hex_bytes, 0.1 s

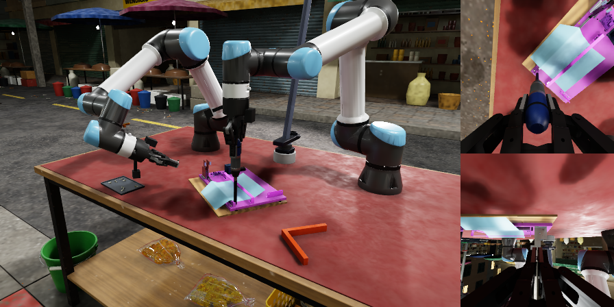R -209 381 1063, 80 48 36, -41 0 91, 2. L 16 273 891, 0 100 0, 38 0 92, 29. Camera 482, 0 31 95, 100 0 0

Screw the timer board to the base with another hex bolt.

800800800800800800FD87FF8007F1800800800FFF
